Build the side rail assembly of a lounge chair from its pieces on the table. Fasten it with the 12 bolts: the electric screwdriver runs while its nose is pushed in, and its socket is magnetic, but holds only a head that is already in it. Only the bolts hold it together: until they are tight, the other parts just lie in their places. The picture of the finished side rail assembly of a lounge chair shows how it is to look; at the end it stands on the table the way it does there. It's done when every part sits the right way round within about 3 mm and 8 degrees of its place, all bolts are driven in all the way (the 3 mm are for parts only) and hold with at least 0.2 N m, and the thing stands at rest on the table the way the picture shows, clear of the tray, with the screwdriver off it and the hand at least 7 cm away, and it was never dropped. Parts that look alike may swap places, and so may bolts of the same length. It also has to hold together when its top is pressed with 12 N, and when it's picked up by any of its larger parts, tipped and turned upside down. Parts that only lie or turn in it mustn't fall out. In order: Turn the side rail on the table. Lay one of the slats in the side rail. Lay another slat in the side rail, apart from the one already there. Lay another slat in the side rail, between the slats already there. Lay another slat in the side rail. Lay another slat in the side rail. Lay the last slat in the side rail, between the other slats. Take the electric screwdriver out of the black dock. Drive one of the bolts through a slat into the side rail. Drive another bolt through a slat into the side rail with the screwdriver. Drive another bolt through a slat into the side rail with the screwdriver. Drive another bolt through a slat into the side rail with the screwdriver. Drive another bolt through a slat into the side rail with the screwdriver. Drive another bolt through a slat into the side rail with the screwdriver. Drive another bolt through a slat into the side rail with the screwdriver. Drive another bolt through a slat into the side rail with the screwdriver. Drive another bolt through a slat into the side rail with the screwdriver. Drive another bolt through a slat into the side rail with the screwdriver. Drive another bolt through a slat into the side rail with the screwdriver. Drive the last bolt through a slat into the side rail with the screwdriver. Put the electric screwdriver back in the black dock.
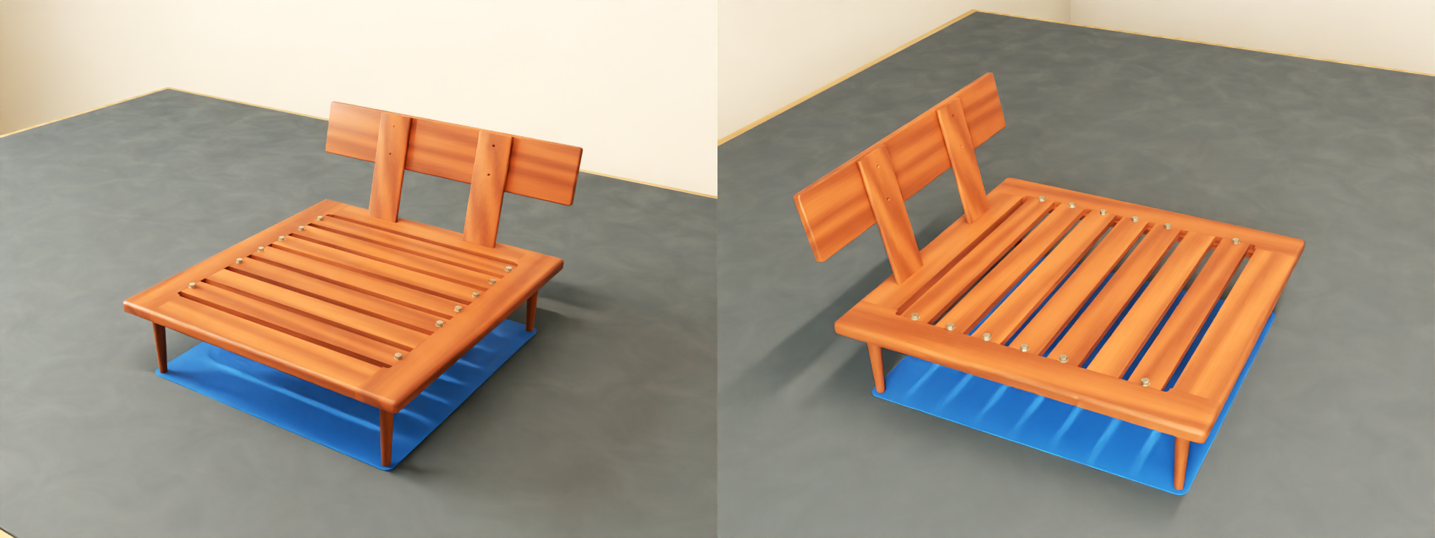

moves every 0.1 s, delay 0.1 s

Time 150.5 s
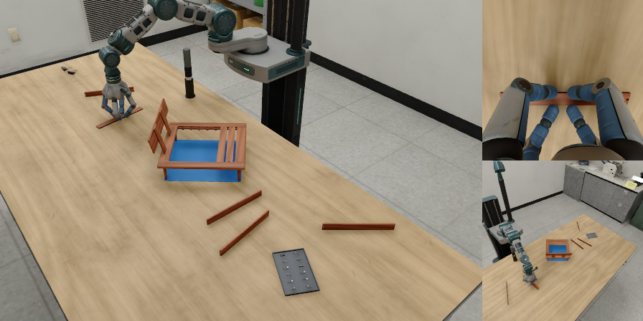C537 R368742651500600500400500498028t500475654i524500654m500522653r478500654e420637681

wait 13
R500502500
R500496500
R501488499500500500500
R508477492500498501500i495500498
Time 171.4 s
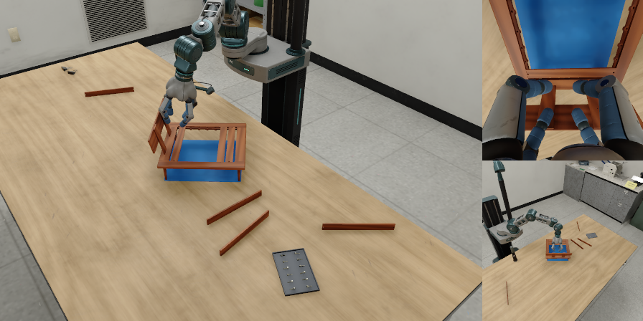C537 R438698584478597501426484435057t500462658i537500658m500538657r462500658e477617648

R468476540499511498500t500496500i505500500m500504500r496500500
R466480542499511498500t500495500i505500500m500505500r495500500
R467484543499512498500t500495500i505500500m500505500r495500500
R469488544500512498500t500496500i505500500m500505500r495500500
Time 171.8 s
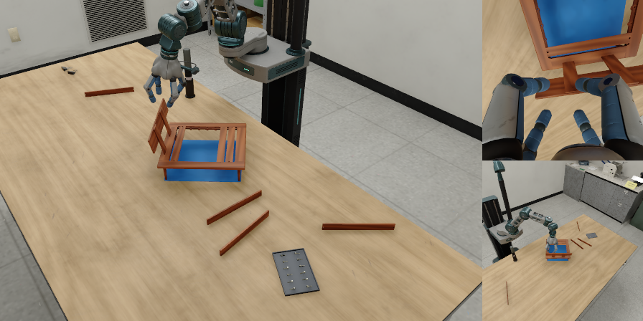C537 R426689598480598502417484446066t500457658i543500658m500542658r457500658e471610658

R469494543500512498500t500495500i505500500m500505500r495500500
R468499542499513498500t500495500i505500500m500505500r495500500
R468504544498513498500t500495500i506500500m500506500r494500500
R469508545499512498500t500496500m500505500e480494528
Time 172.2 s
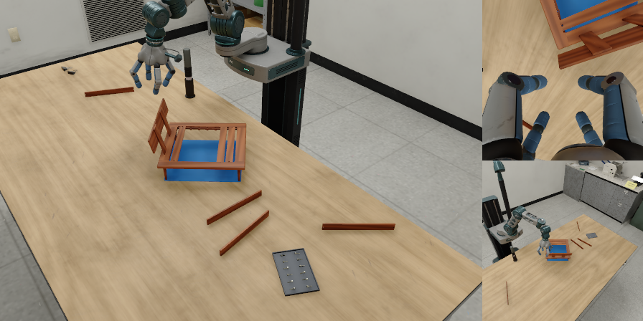C537 R412687619483599504408486464080t500450658i549500658m500549658r451500658e463604673

R469512545499512498500t500495500i506500500m500506500r494500500
R467514544499512498500t500495500i505500500m500505500r495500500
R467514544498512498500t500494500i506500500m500506500r494500500
R467513544498512498500
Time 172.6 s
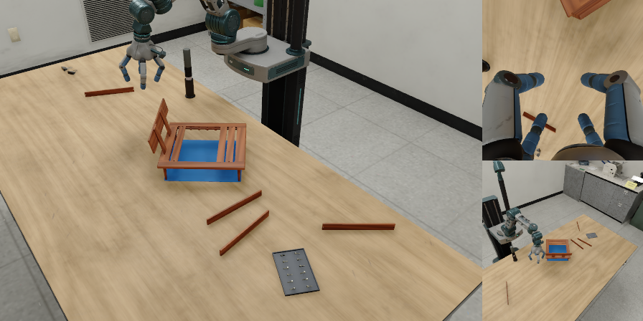C537 R398692638487599505403488481091t500445658i555500658m500555658r445500658e454603683

R467512545498512498500
R469512544499512498500
R469511543499512499500
R467511543498512499500
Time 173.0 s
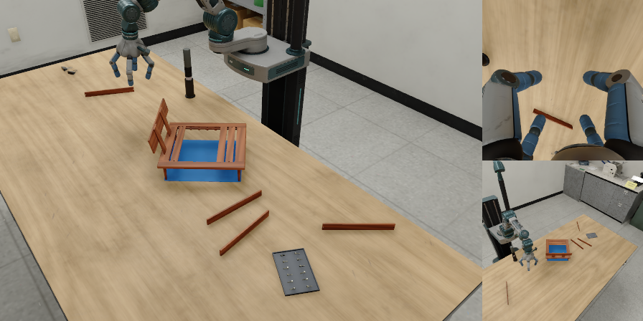C537 R387696654490599505401491497098t500442658i558500658m500558658r442500658e448604689

R466513543498512498500
R467514543498512498500
R468514542499512499500
R468513541499512499500
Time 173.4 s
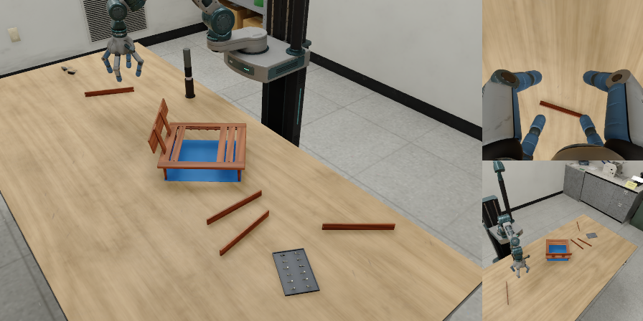C537 R372703674494600504402494517098t500442658i558500658m500558658r442500658e435609698

R468513542498512499500
R468513543498512499500
R468512543498512499500
R468511540499511499500
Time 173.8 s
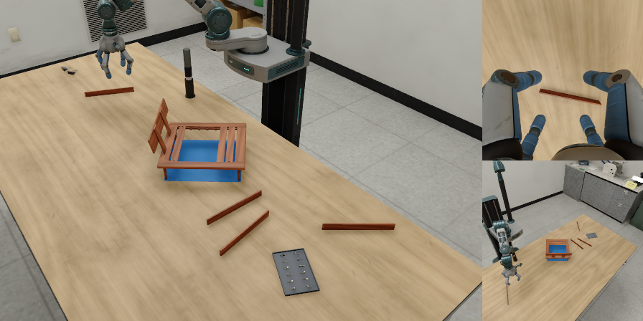C537 R358708692497600502406496534098t500442658i558500658m500558658r442500658e423616707

R471510537499510499500
R475509532499509499500
R481507526499507499500
R485506520499506500500
